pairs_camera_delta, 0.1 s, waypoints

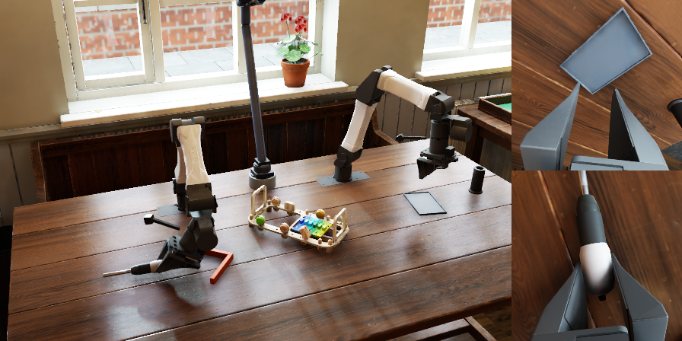R -271 266 1562, -50 82 28, -18 -42 89, 34. L 563 11 1863, 6 92 40, 71 -32 63, 40. Camera 952, -1 -90 -44

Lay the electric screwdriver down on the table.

R: position x=-4 y=+7 z=+2 rotation rx=+0.1 ry=+0.0 rz=+0.0 grip=-10 | L: position x=+0 y=+0 z=+0 rotation rx=+0.0 ry=+0.4 rz=+0.3
